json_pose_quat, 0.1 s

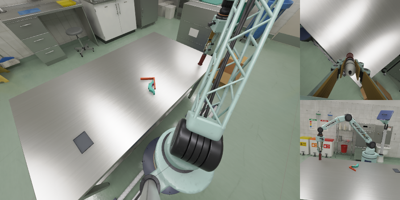R 559 -739 157, 0 -1 -100, 82 -57 0, 35. Base. Head -30 56. Camera 41 174 666, 48 -28 -83, -50 -86 0
{"arm": {"position": [0.559, -0.739, 0.157], "rotation": [0.002, 0.885, 0.466, -0.001], "gripper": 0.035}, "base": [0.000, 0.000, 0.000], "head": [-0.527, 0.978]}

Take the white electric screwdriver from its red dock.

{"arm": {"position": [0.559, -0.739, 0.158], "rotation": [0.004, 0.885, 0.465, -0.001], "gripper": 0.000}}
